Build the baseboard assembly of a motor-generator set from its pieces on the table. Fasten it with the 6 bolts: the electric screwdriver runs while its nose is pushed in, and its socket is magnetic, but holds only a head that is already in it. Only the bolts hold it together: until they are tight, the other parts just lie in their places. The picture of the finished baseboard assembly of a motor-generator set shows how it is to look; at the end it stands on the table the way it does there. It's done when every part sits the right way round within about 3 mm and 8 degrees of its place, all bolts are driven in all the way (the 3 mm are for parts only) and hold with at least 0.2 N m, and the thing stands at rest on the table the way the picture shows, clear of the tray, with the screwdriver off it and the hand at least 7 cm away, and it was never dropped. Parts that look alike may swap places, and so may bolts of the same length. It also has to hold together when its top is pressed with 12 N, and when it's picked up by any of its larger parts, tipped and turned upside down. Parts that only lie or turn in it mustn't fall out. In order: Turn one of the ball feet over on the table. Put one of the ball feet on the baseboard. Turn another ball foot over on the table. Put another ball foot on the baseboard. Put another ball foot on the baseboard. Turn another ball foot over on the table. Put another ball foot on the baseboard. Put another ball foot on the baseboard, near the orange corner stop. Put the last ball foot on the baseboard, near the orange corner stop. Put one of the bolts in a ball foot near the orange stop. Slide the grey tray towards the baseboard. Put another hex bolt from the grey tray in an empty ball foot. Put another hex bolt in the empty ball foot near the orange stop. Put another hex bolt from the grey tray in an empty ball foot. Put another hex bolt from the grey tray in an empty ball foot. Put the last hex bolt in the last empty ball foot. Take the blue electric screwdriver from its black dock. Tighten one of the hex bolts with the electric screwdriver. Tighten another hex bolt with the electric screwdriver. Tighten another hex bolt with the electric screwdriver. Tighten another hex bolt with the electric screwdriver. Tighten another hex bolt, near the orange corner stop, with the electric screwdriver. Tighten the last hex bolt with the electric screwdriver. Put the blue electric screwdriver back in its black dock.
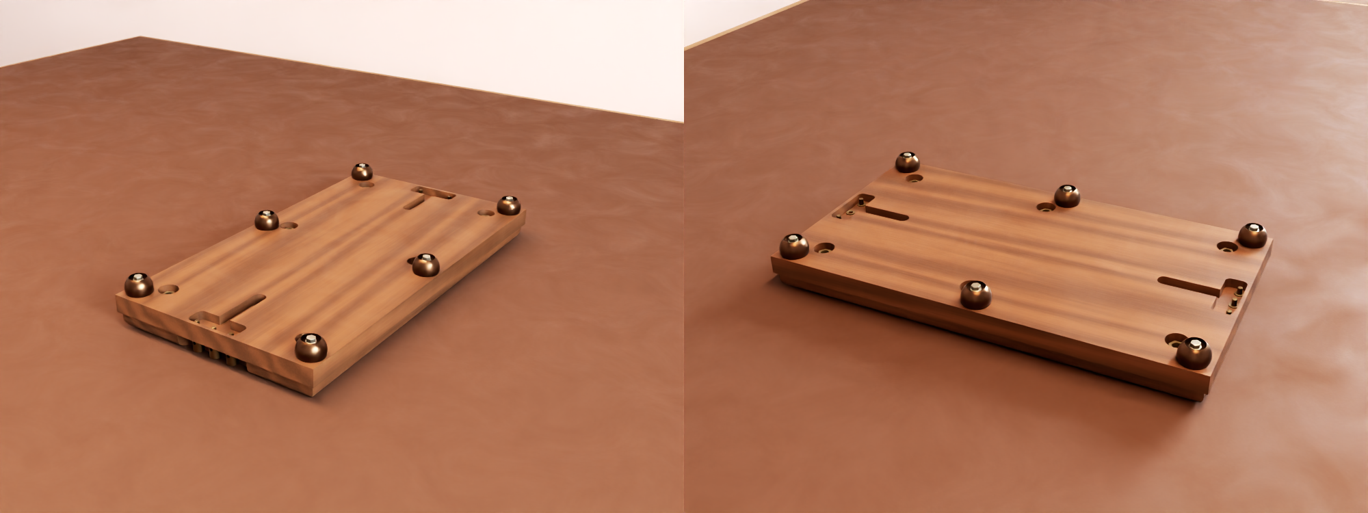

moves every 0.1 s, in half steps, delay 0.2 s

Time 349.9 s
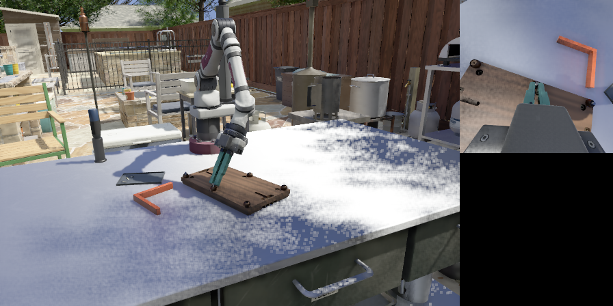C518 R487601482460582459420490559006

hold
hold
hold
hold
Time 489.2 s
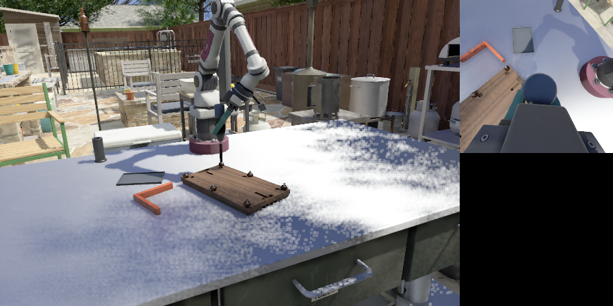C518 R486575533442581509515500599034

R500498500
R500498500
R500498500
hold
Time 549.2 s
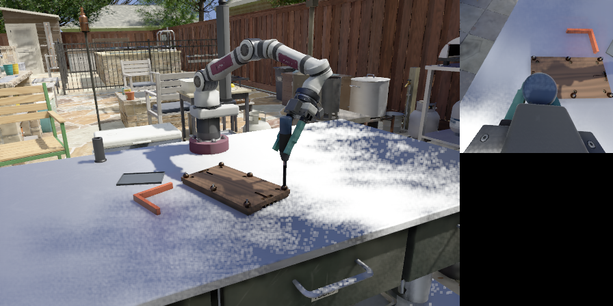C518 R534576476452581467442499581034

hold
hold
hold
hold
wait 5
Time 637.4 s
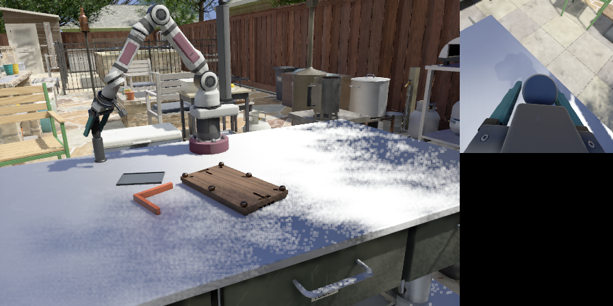C518 R364584577447581524542500591062

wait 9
R504492498
R512482494
R524462489
R533444485
R535434485
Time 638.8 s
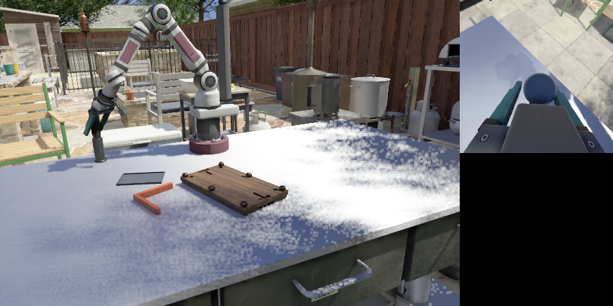C518 R365582576447581524542500591062

R533432485
R524446489
R515464494
R507482498
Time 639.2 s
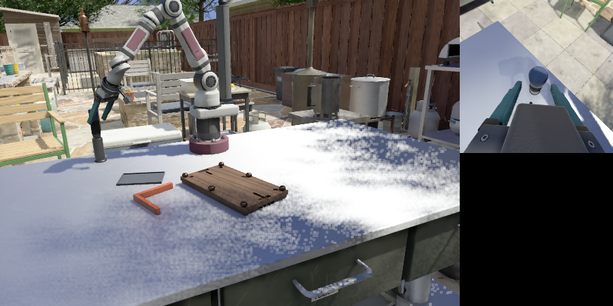C518 R372568573447581524542500591062

hold
hold
hold
hold
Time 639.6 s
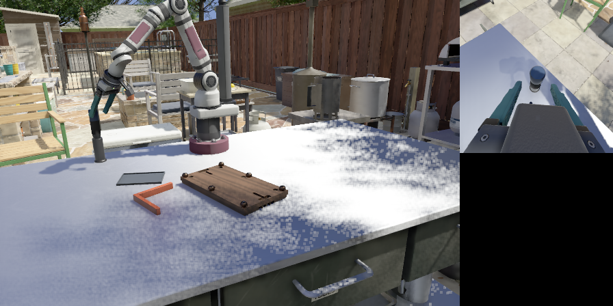C518 R374565573447581524542500591062

hold
hold
hold
hold
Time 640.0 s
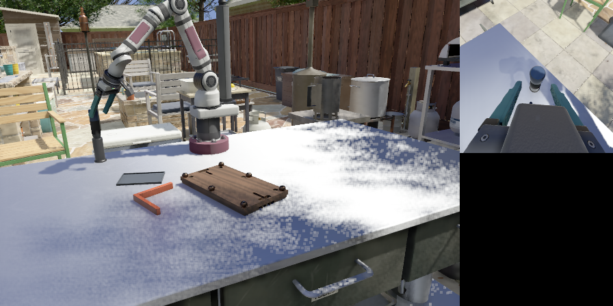C518 R374565573447581524542500591062

hold
hold
hold
hold
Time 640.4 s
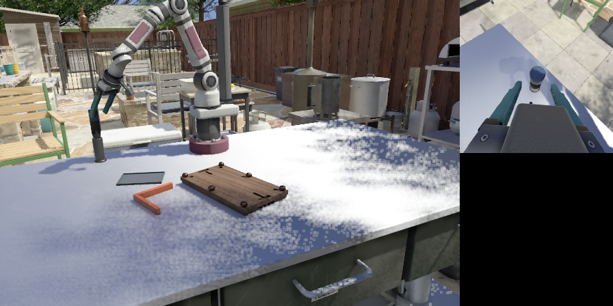C518 R374565573447581524542500591062

done
